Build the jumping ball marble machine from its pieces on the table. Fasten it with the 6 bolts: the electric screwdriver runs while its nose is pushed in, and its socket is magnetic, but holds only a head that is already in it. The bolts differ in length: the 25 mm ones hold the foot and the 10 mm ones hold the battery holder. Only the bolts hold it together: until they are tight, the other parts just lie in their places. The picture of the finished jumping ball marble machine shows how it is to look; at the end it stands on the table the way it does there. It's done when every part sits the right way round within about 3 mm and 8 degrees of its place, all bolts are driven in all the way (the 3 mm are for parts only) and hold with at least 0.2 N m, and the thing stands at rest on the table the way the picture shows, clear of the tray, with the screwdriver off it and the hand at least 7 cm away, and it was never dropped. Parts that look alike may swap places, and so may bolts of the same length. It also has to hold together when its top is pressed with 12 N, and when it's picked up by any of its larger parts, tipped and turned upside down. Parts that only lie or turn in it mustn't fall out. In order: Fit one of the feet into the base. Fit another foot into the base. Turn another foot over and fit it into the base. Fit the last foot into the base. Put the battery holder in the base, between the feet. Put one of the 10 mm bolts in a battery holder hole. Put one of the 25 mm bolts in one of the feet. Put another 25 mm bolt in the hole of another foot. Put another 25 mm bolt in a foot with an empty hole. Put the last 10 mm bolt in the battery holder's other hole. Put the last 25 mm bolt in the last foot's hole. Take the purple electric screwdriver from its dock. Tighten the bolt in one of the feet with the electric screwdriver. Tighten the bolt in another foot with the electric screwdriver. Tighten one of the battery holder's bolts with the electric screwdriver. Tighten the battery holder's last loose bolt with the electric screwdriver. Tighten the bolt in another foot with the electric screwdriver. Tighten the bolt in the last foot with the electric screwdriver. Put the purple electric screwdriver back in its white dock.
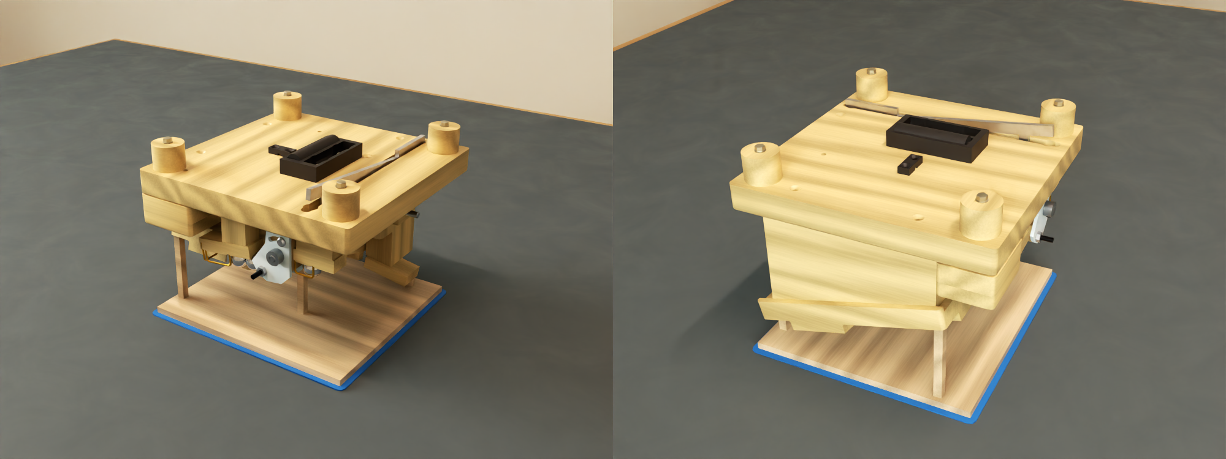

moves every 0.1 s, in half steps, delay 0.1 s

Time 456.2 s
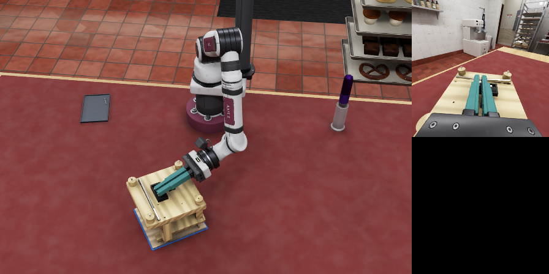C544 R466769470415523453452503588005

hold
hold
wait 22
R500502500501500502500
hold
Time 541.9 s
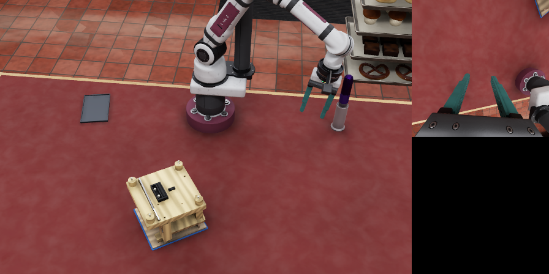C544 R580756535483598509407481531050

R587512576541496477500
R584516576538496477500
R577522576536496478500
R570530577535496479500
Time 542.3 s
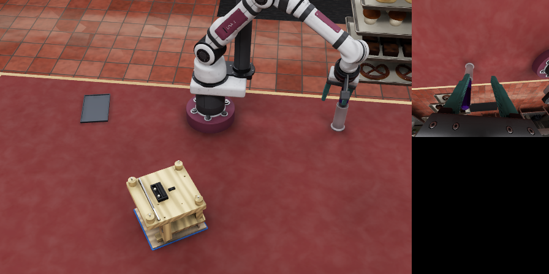C544 R598758551497593536403489522050

R554538567529496482500
R533540553520498486500
R517536537512500493500
R509526524
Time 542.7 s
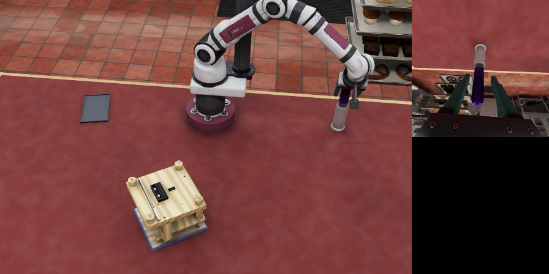C544 R610766565506584554402496517050

R504516512503500497500
hold
hold
hold
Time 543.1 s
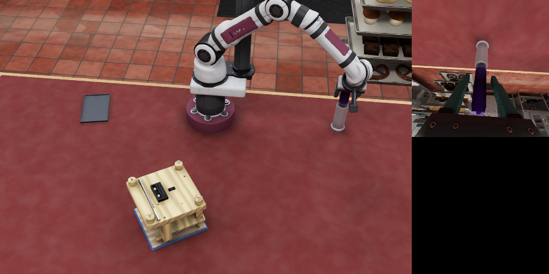C544 R611770569507582557401497517050

R498500501
hold
R500500500
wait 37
R500504503
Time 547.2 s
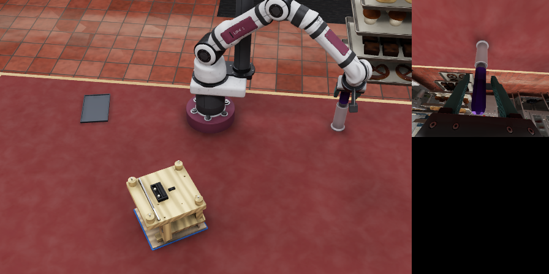C544 R611770569507582557401497517050

R502514512498502501500
R503522516498504501500
R504522515
R503518513
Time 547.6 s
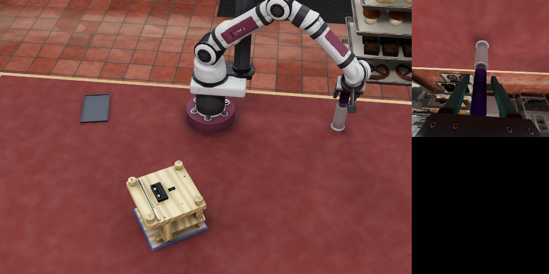C544 R611773571508582556402497518050

R502514512
R501510507
R501506504
R501504502500500500460
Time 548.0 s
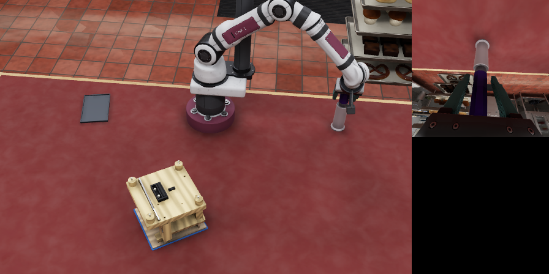C544 R612776573508582556402497518050

R500502500500500500460
R500500500500500500460
R500500500500500500464
hold
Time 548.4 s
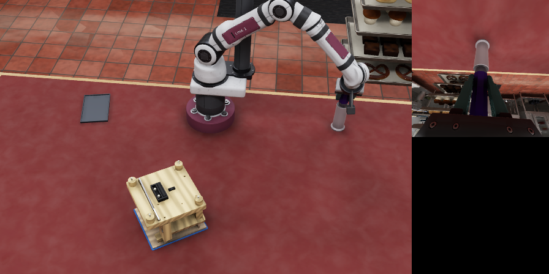C544 R612777573508582556402497518029

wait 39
R500498500
R500488500
R498474501
R498456501
R497436500
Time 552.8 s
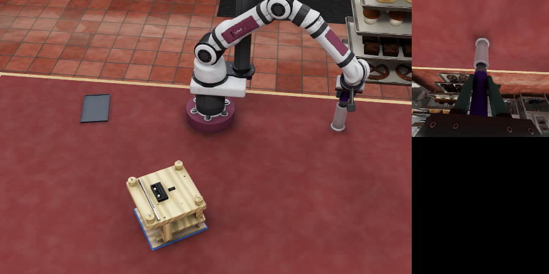C544 R612773573508583556402497519029

R500418500
R503406497
R498402488502506499500
R493404475503514500500
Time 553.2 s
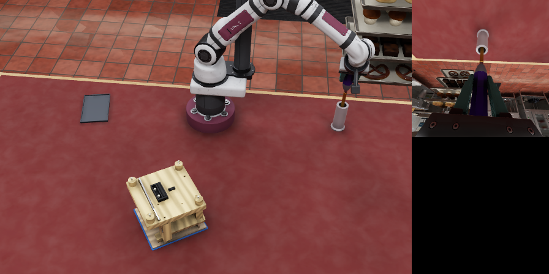C544 R611755573508583555402497519029

R479420452501522502500
R465438431500528500500
R454454421500530500500
R446464418501532502500
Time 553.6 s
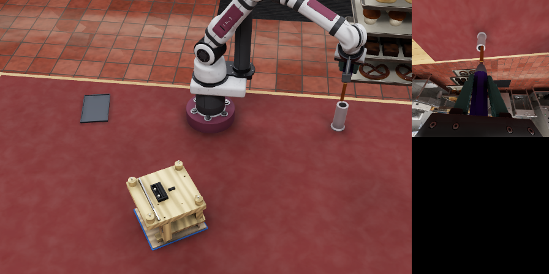C544 R605739561519582553407498537029

R442470418501534502500
R439474418500534503500
R433480420500536503500
R430484423498536501500
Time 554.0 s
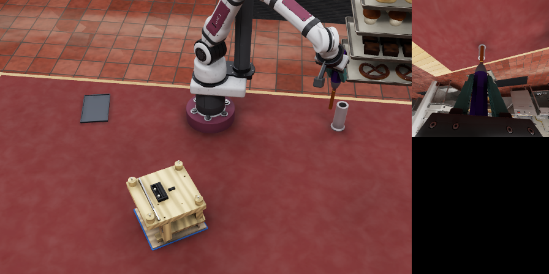C544 R592732543532582547420497560029

R430484426498536501500
R428484427500536503500
R425484432500538503500
R423486436498538501500
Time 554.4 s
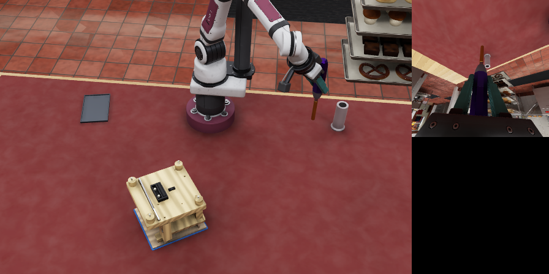C544 R575729527544582537440497580029

R421488440498536501500
R419490445501536502500
R417490449501538502500
R417492454500538503500
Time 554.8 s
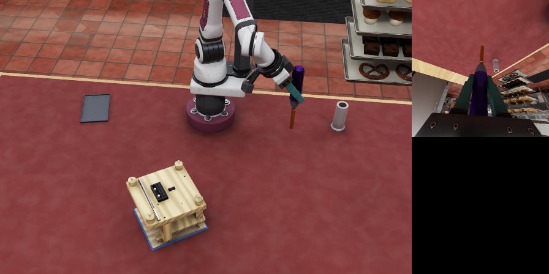C544 R557726515553582523464497593029

R414492457500536503500
R410492459500536503500
R407496462500538503500
R404498464500538503500
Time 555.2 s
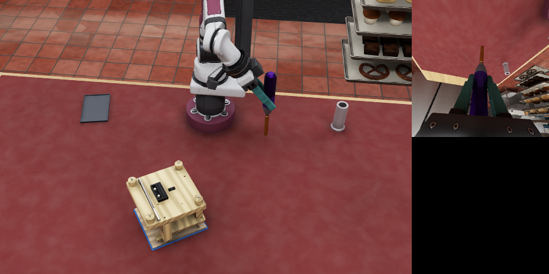C544 R538724506557582508492497600029

R400500468498536501500
R398502472498536501500
R396504476501536502500
R396504479501536502500
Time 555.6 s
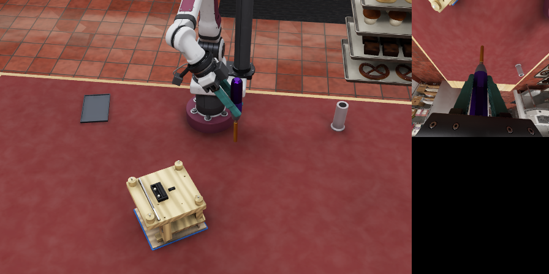C544 R515724500557582491520497598029

R395508485500536503500
R394512490500534503500
R397520493501532502500
R405530497501530502500
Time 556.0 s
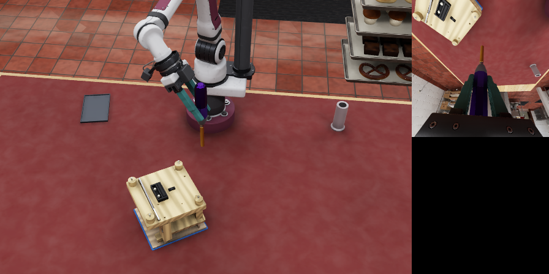C544 R492726498553582477544497590029

R429538498500524503500
R454540501500518503500
R474534500501512502500
R489526499
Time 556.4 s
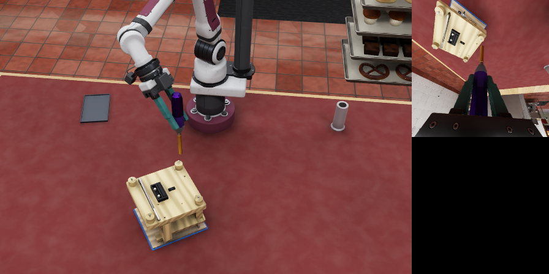C544 R479734498548582469558497581029

hold
R498502501
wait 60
R499500498
R497506497
